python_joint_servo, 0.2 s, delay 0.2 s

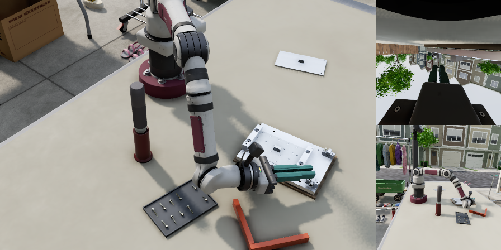R joints 37 80 68 57 99 5, 533 -103 61, 63 76 -13, -77 64 4, 6. Camera 716 -785 821, -45 57 -69, 77 63 1
arm.servo_j([0.651, 1.392, 1.184, 1.001, 1.722, 0.083])
arm.gripper.move(0.006)

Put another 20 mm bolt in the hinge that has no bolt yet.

arm.servo_j([0.650, 1.404, 1.175, 1.003, 1.720, 0.081])
arm.gripper.move(0.000)
